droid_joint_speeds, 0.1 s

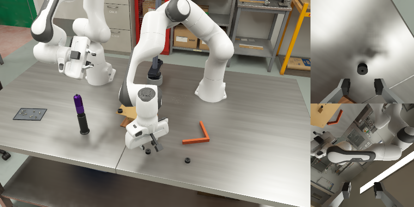R joints -22 -17 13 159 85 99 -97, 400 -198 1099, 0 100 0, -71 0 71, 42. L joints 73 48 -48 115 54 42 36, 585 112 808, 0 0 -100, 71 -71 0, 44. Camera 1357 330 1653, -77 -19 -61, -24 97 1

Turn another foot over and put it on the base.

[0.00, 0.00, 0.00, 0.00, 0.00, 0.00, 0.00, 0.48, -0.03, 0.03, 0.04, -0.01, 0.03, -0.03, -0.02, 0.45]
